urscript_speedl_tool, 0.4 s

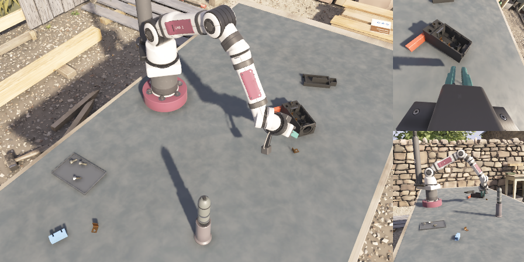R 318 835 768, 55 72 42, 72 -16 -67, 14. Camera 880, 0 73 68, 100 0 0

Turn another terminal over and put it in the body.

speedl(in_tool([-0.010, -0.010, -0.004, 0.71, -0.65, -1.23]), a=5)
rq_move(210)
